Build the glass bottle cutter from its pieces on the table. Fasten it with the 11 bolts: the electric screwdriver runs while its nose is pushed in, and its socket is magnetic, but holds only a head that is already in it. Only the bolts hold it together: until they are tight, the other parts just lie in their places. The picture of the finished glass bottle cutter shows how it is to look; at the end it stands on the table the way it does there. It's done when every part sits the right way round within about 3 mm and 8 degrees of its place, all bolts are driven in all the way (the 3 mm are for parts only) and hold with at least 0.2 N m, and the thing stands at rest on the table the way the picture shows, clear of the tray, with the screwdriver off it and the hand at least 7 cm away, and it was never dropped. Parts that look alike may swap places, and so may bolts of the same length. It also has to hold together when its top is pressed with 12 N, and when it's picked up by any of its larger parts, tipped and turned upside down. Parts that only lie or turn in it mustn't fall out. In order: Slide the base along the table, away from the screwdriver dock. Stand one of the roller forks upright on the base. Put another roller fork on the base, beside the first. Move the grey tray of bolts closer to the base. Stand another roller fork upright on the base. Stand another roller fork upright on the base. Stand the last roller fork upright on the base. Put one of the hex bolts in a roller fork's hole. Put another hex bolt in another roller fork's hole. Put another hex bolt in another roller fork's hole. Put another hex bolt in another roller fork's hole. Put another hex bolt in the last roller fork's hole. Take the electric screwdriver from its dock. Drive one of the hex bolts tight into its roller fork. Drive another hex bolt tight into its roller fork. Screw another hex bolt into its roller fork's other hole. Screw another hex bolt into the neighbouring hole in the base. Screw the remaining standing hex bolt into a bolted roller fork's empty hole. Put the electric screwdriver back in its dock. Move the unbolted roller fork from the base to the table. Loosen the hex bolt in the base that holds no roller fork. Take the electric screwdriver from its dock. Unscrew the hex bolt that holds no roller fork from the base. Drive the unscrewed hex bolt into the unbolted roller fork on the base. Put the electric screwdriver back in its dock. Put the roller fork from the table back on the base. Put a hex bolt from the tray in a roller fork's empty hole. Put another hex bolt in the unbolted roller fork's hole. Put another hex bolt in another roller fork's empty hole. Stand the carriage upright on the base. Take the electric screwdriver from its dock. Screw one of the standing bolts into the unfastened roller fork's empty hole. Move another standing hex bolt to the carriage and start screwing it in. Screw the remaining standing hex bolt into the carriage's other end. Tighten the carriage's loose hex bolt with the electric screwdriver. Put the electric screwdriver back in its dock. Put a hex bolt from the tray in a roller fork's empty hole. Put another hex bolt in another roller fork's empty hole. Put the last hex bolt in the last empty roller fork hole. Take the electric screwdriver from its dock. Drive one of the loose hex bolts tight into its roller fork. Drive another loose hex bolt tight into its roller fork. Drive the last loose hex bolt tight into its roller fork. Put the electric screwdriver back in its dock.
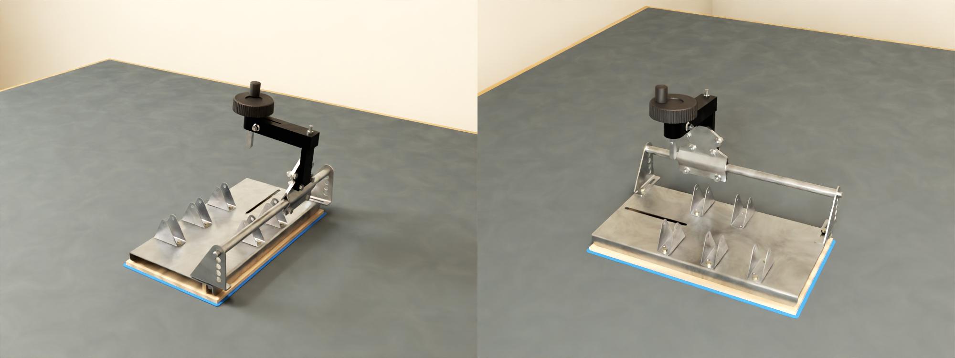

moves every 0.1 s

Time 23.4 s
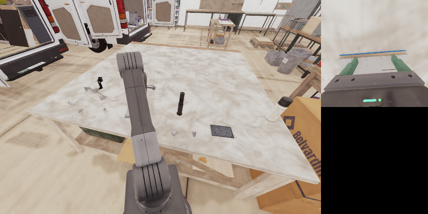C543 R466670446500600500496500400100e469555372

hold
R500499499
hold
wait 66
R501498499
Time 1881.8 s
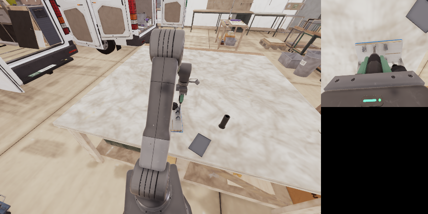C543 R536644420500600500495500400032e505533350

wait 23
R500500498
R501502498
R502506498
R502507499
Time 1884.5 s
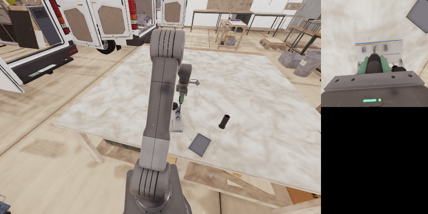C543 R537645420500600500495500400032e505533351

R502506499
R501503499
R501501499
R500500499
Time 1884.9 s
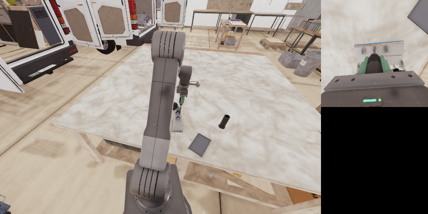C543 R538648420500600500495500400032e506534352

R500499499
R500499499
hold
R503500499500500502500
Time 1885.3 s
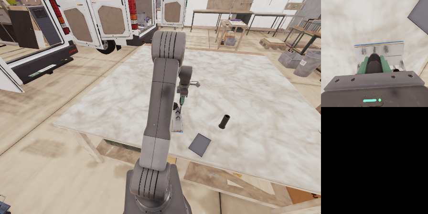C543 R538648420500600500495500400032e506535352

R509500499500500508500
R516501500500500514500
R519502500500500517500
R519503500500500517500
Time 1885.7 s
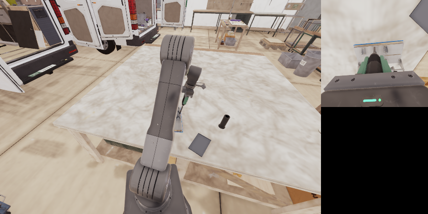C543 R544649420482598499495498400032e515539355

R518503500500500517500
R515503500500500514500
R508502500500500508500
hold
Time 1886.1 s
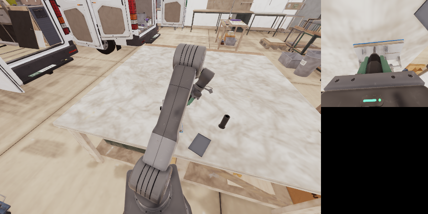C543 R549650420462593499496497400032e525546358

R499499498
R499499497
hold
R499500497
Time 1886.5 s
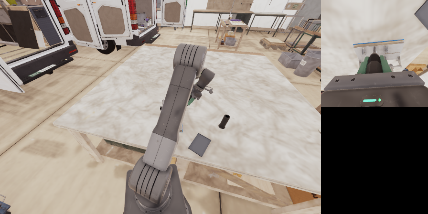C543 R550651420462592500496498400032e525545358

R499500498
R497499499499500497500
R490497499499500491500
R484495498500500485500
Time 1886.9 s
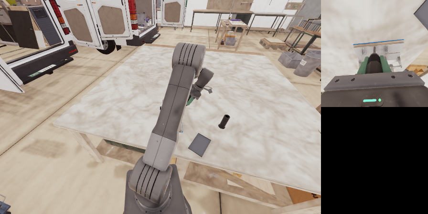C543 R548650420466594499495498400032e522543357

R480495497500500482500
R480497497500500481500
R480498498500499482500
R483499499500499486500
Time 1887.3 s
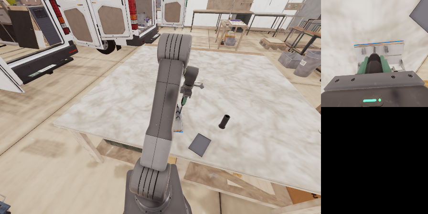C543 R540649420493600501495500400032e509536353

R490500499499500493500
hold
R500500499500500501500
hold
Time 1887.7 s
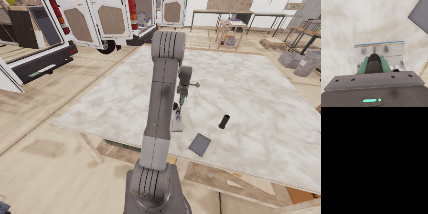C543 R538648420500600500495500400032e506535352

hold
hold
hold
hold
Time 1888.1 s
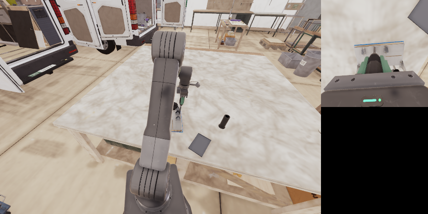C543 R538648420500600500496500400032e506535352

hold
hold
hold
hold
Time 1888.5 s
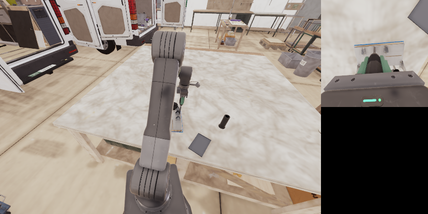C543 R538648420500600500495500400032e506535352

hold
hold
hold
hold
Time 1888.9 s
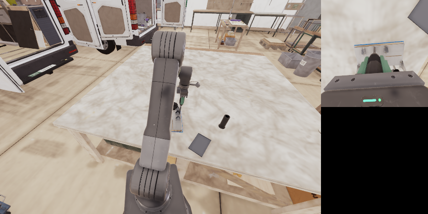C543 R538648420500600500495500400032e506535352

hold
hold
hold
hold
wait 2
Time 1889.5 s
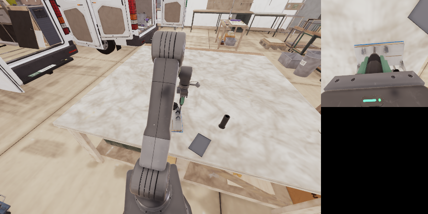C543 R538648420500600500495500400032e506535352

hold
hold
hold
R499500498
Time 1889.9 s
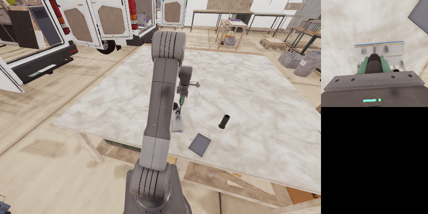C543 R538648420500600500495500400032e506535352

hold
hold
R500500498
R500500499
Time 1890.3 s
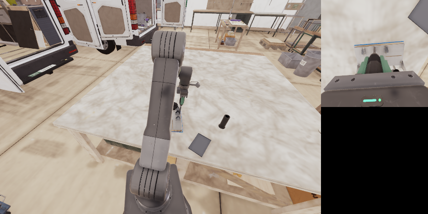C543 R538648420500600501496501400032e506534352

R500500500
R499500500
R497500500
R497500499
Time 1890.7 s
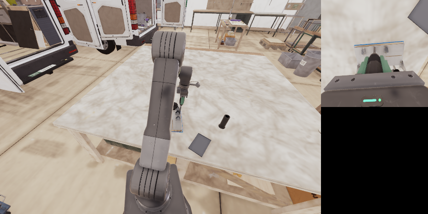C543 R538648420500600500495500400032e506535352

R497500498
R498501498
R499502498
R499503498
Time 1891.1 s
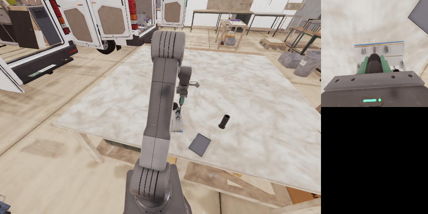C543 R538649420501600501496501400032e506534352

R499504499
hold
R498503499
R498503498
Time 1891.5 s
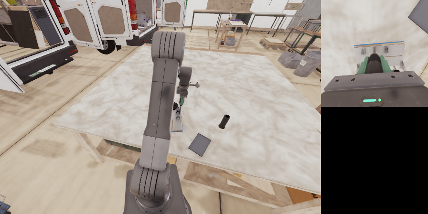C543 R538649420500600500496500400032e506535353

hold
hold
R498503499
hold
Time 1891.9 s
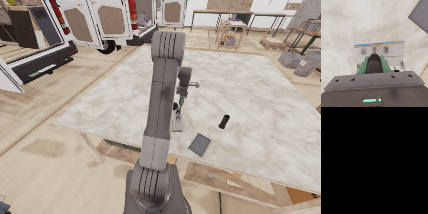C543 R538649420501600501496501400032e506535353

hold
R498501499
R498499499
R498499499
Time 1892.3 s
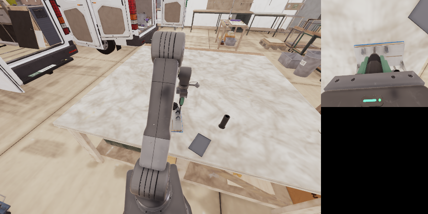C543 R537649420501600500496500400032e505535353

hold
hold
hold
hold
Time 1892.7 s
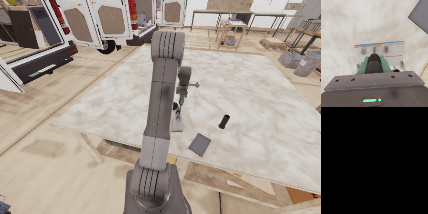C543 R537649420501600500496500400032e505535353

hold
hold
hold
hold
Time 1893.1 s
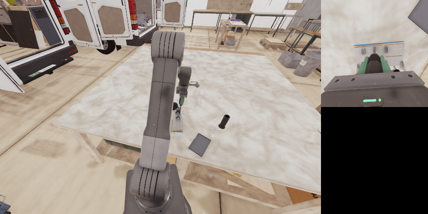C543 R537649420501600500496500400032e505535353

hold
hold
hold
hold
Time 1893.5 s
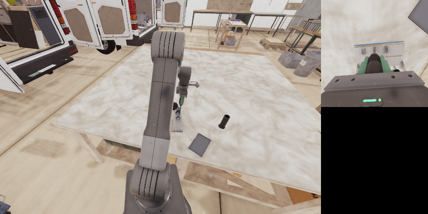C543 R537649420501600500496500400032e505535353

hold
R499502499
R499503499
R499504499
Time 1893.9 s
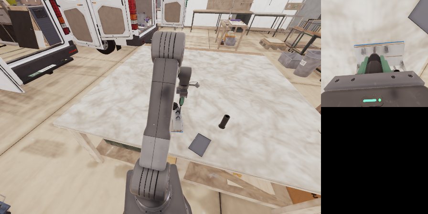C543 R538649420501600500496500400032e506535353

R499504499
R498504499
hold
hold
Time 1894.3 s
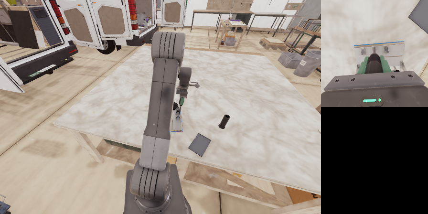C543 R538650420501600500496500400032e506535353

R499503499
hold
hold
hold
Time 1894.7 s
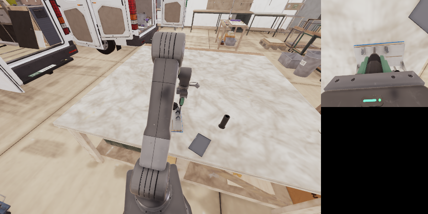C543 R538650420500600500496500400032e506535353

hold
hold
R499503499
hold
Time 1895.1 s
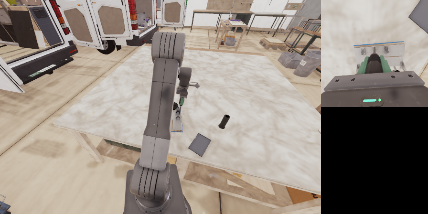C543 R538650420500600500496500400032e506535353

R498503499
R498503499
hold
R499503499
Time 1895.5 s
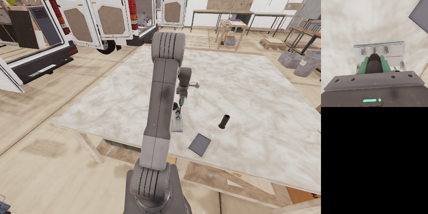C543 R538650420501600500496500400032e506535353

R499504498
hold
hold
R499503499
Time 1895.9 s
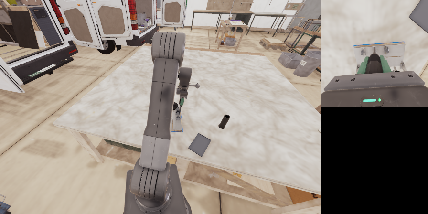C543 R538650420500600500496500400032e506535353

R499502499
R499499499
R499498499
hold
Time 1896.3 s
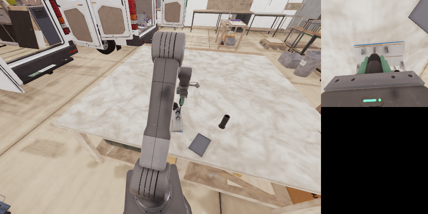C543 R538649420500600500496500400032e506535353

hold
hold
hold
hold
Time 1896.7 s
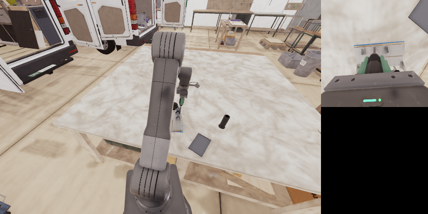C543 R538649420500600500496500400032e506535353

hold
hold
hold
hold
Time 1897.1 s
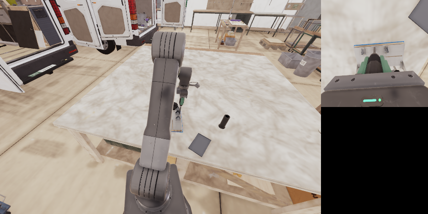C543 R538649420500600500496500400032e506535353

hold
hold
hold
hold
